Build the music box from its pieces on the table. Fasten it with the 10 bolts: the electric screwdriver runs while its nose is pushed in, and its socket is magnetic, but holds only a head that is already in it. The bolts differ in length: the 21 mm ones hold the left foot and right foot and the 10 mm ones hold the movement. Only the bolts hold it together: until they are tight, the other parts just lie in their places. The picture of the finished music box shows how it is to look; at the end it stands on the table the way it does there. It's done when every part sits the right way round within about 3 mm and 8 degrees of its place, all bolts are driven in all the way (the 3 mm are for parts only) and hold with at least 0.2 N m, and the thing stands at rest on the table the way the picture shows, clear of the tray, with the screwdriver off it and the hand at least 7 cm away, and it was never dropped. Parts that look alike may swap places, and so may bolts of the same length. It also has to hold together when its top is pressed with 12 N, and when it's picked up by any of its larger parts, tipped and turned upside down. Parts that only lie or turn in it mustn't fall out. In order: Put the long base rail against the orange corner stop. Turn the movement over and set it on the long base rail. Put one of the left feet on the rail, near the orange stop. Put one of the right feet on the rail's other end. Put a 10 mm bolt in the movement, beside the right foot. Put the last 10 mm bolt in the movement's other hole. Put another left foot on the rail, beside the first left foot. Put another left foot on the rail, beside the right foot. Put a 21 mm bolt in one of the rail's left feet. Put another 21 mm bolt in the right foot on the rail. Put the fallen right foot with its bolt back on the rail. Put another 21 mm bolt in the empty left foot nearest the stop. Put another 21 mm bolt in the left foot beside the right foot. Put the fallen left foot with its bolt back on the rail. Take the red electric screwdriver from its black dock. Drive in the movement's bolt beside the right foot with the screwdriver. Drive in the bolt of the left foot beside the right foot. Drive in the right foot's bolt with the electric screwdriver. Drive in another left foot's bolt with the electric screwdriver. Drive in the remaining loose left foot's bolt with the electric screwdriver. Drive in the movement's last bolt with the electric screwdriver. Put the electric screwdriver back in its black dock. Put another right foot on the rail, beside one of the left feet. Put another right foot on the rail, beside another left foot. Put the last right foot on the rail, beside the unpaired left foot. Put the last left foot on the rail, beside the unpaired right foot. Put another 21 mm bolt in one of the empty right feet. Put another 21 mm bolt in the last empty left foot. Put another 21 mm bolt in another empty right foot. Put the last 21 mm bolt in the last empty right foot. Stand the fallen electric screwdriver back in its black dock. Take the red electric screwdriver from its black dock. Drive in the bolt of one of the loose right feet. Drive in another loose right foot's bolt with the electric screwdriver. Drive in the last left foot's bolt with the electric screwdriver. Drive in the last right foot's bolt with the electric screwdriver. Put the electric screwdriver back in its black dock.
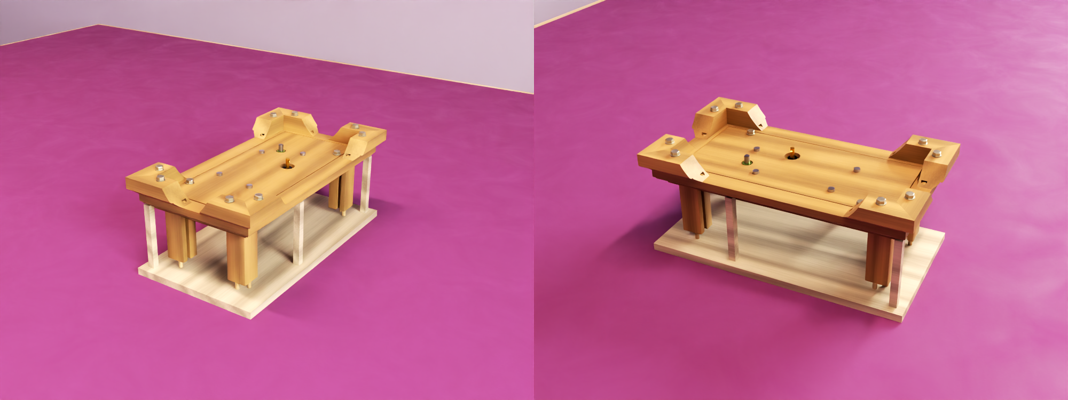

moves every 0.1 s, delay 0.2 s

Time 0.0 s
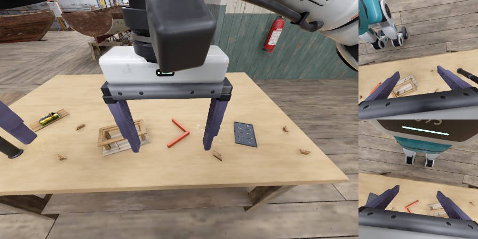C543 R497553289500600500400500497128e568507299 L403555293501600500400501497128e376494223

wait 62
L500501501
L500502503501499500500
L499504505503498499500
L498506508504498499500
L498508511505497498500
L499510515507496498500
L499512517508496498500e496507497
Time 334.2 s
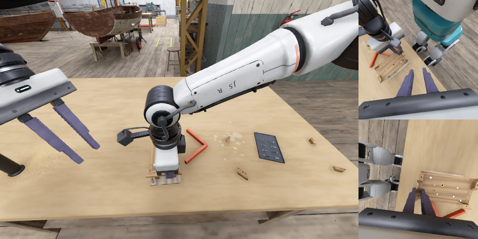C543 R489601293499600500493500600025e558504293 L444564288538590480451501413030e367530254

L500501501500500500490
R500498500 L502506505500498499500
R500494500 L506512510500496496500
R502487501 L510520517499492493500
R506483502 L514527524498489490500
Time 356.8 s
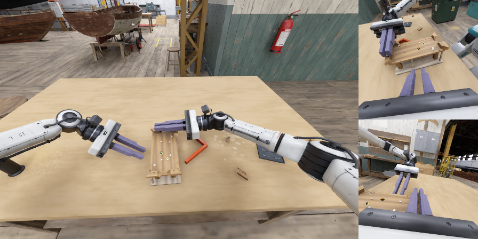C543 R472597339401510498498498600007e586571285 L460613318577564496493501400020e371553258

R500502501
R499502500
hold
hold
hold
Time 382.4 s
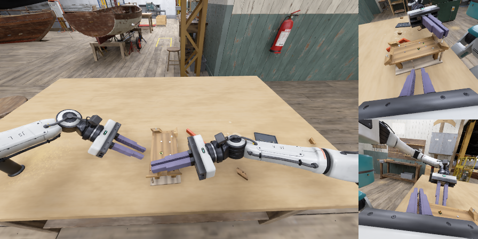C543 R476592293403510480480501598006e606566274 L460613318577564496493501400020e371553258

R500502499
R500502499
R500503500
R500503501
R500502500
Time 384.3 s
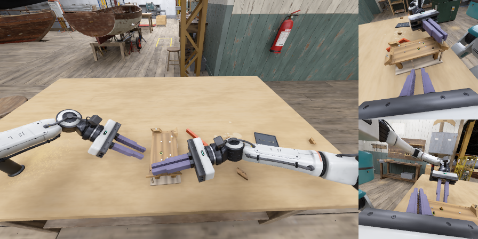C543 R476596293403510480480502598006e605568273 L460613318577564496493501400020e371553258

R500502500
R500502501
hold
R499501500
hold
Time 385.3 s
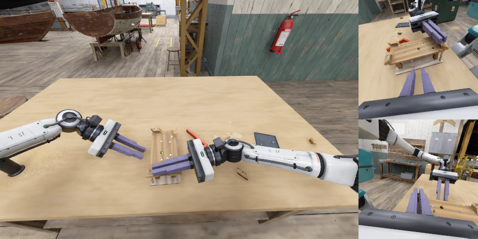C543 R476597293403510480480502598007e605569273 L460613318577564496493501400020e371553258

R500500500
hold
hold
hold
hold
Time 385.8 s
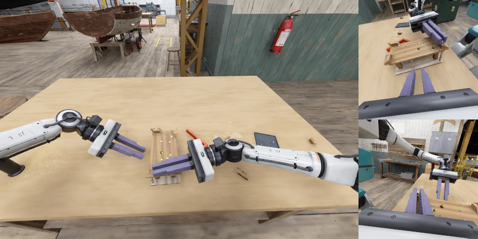C543 R477598293403510480480502598010e605569273 L460613318577564496493501400020e371553258

hold
hold
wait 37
R500498500
R500495500
R502490501500501499500
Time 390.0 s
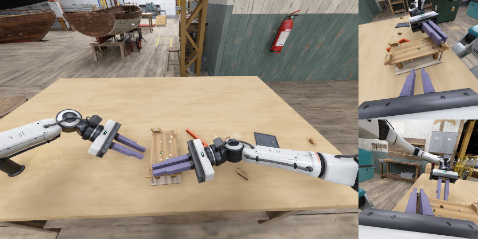C543 R477597293403510480480502598010e605568273 L460613318577564496493501400020e371553258

R506486502500501498517
R516486505499500494500
R526488508499500489500
R535492511499501486500e520456496
R542498513499501483500
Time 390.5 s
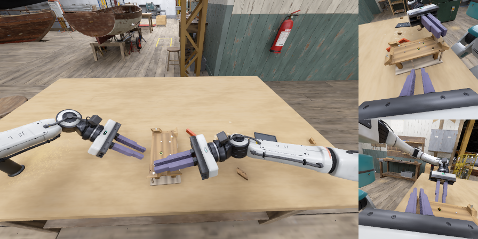C543 R482591294403517481481504598013e611558273 L460613318577564495493501400020e371553258

R545502515499501482500
R545503514498502482500
R546505514498502481500
R547506514499502481500
R547507514499502481500
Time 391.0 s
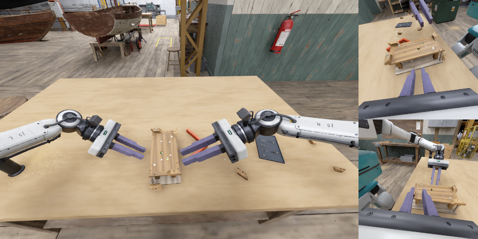C543 R505591301413546483488512598026e620538267 L460613318577564495493501400020e371553258

R547508515499503481500e505481492
R547510515500503481500
R548512514500503481500
R548514514500504482500
R549513515501504482500e500490496
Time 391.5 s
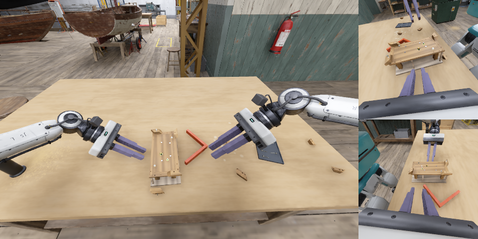C544 R533597311433573487499516599026e625533262 L463616320577564495492501400020e373555261

R549514515501504481500
R548514515501504481500
R548515515501504481500
R549517515501505481500
R549518515502505482500e498494503
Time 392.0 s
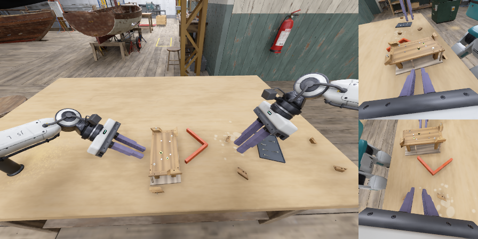C543 R557601317460591492512513598026e623525260 L460612318577564496493502400020e371553258

R548519515503505482500
R545519514503505483500
R540517512502504485500e499507504
R530512509502503489500
R519508506502502493500
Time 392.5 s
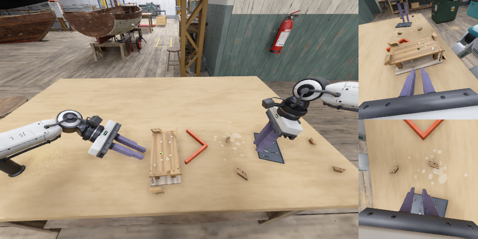C543 R583612324490600498524504597026e622526262 L460613318577564495493501400020e371553258

R508504503501501496500
hold
hold
hold
hold
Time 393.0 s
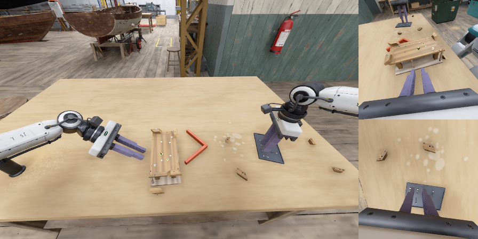C544 R592617328500600500528500596026e624529263 L463615320577564495492501400020e373555261

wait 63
L500497500
L499490500
L497480500
L495469500501500501500
L496466498502502502540
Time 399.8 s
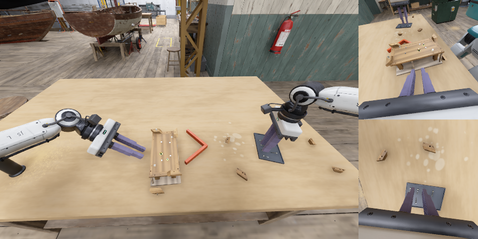C544 R592616328500600500528500596026e624529263 L462611320577564495493502400020e372553260

L498472495504504503540
L502481493507506505540
L505491490510508507531
L507498488511510508500
L507500487512511508500
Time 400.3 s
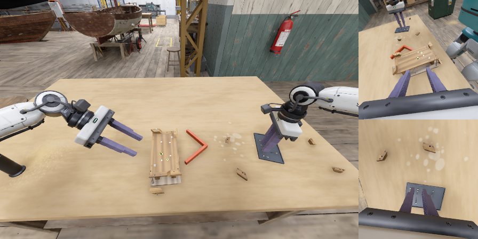C544 R592616328500600500528500596026e624529263 L462598317571571497484512402064e370548259

L508500487511512508500
L508501487511512509500
L508501487511512509500
L507500487510512509500
L507500487509512509500
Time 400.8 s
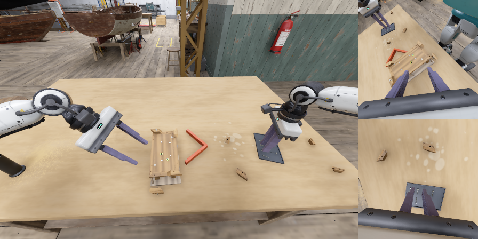C544 R592617328500600500528500596026e624529263 L466598310558581499460528413064e371545261

L508500487509513509500e507491512
L507500487508513510500
L508500487508513510500
L508501487508513510500
L507500488507514509500
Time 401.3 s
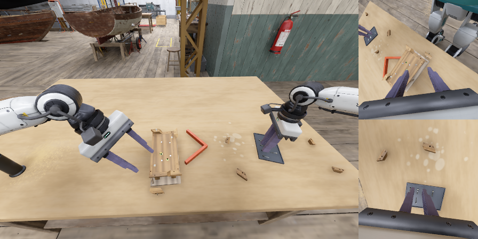C544 R592617328500600500528500596026e624529263 L470598303543590502435532431064e375542267

L507499488506514509500
L507499487506514510500
L507500487506514510500
L507500487505514510500
L507499487504515510500
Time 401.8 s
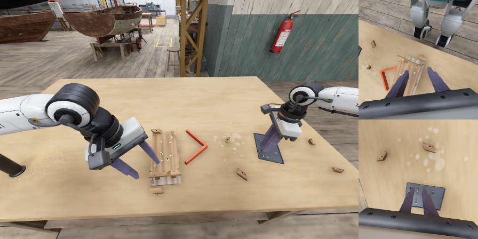C544 R592617328500600500528500596026e624529263 L474598296526596505414526455064e383538277

L507498487504515510500
L506499487503515510500
L506499487503515510500
L506501488502513510500
L506504490501511509500
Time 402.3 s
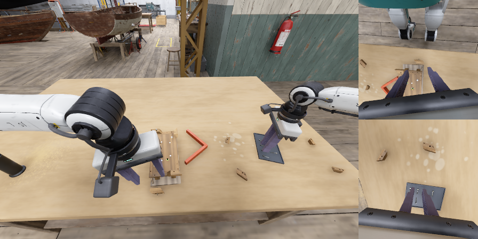C544 R592617328500600500528500596026e624529263 L478597288509599508402511483064e397533288

L505509493501509506500e519496510
L503515497501505503500
L501520500500502501500
L500523502
L500524502500501500500
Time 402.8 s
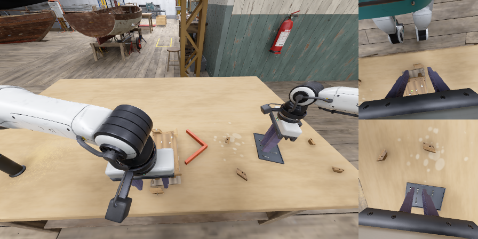C544 R592617328500600500528500596026e624529263 L480604285500600509400501497064e406533292

L500522502
L500518502
L500513501
L500507501
L500503500
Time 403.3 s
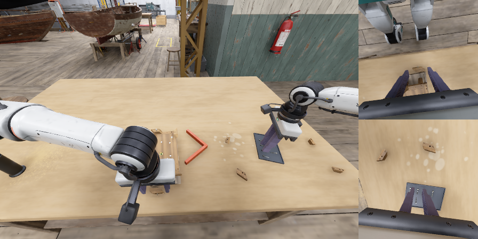C544 R592617328500600500528500596026e624529263 L480615286500600509400500498064e406540293

hold
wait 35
L500500500500500500503
L500502500500499500503
L500504500500499500503
L500507501500500500495
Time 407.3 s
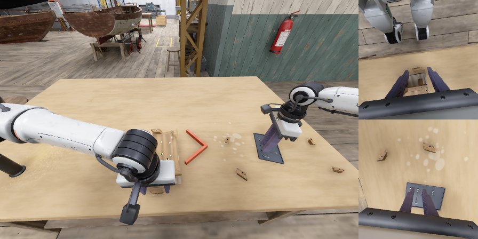C544 R592617328500600500528500596026e624529263 L480615286500600509400501497064e406540293

L500510501
L500511501
L500511501500499500505
L500509501
L500507501
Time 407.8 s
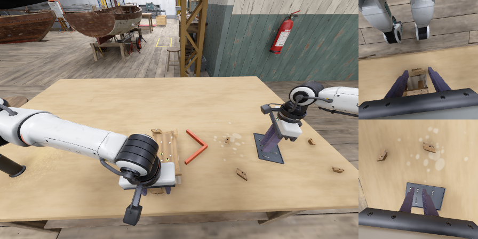C544 R592617328500600500528500596026e624529263 L480620287500600509400500497062e406543293

L500505501
hold
L500501500
L500500500500500500485
hold
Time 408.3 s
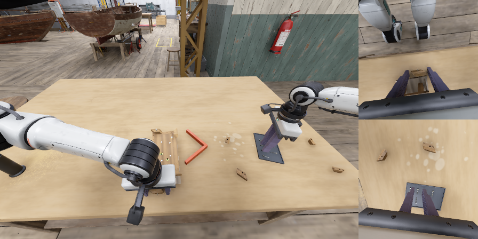C544 R592617328500600500528500596026e624529263 L480623287500600509400501496062e406545292

L500500500
hold
hold
hold
hold
hold
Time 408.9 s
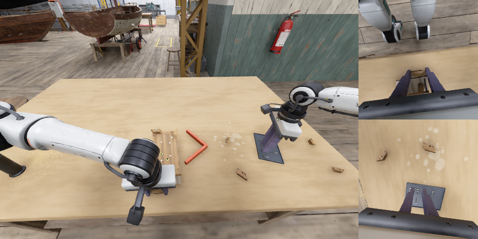C544 R592617328500600500528500596026e624529263 L480623287500600509400500496049e406545292

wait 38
L500499499
L497498498
L494497498
L488498498
L483499498
L479499498
L477499498
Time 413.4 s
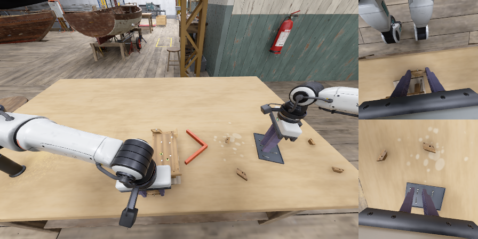C544 R592617328500600500528500596026e624529263 L475622286500600509400501496049e401544290

L476500498
L476500499
L476500501
L476500502
L475500503
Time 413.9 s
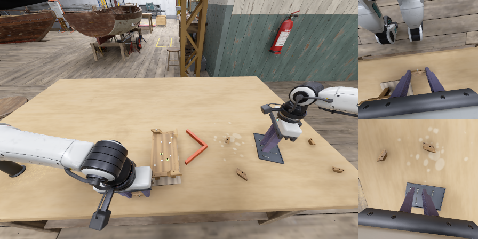C544 R592617328500600500528500596026e624529263 L462622286500600509400501496049e388542281

L475500504
L477501505
L480501504
L486502503e491496489
Re500501500 L492502502
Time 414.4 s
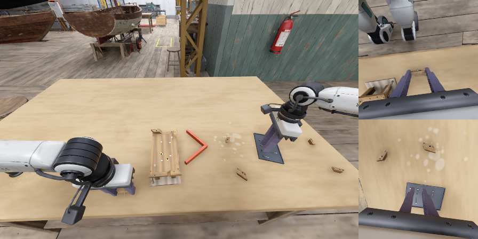C544 R592617328500600500528500596026e624529263 L449622288500600509400501496049e376541270

L497501501
L499501500
hold
L500500500500500500513
hold
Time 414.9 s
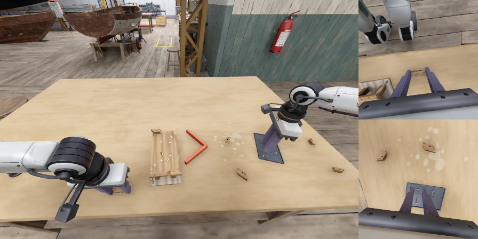C544 R592617328500600500528500596026e624529263 L447623289500600509400501496049e375539268

hold
hold
hold
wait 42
L500498501
L500495501
